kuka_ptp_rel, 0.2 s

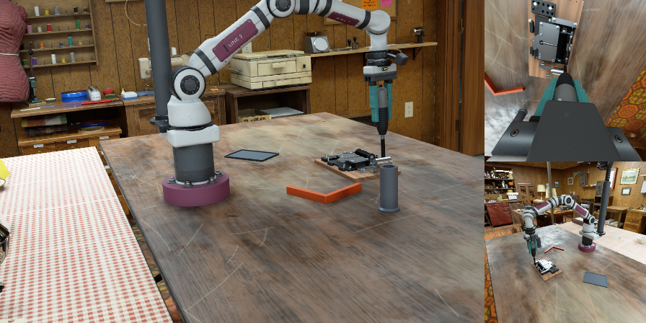R joints 2 49 61 -27 82 -121, 520 -35 150, 1 -5 -100, 99 11 0, 32. Camera -315 -1402 450, 29 92 -25, 95 -32 -7

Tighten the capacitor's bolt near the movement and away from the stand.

PTP_REL {A1 -0.02, A2 0.13, A3 0.15, A4 0.12, A5 -0.35, A6 0.16}
GRIP(0.3)
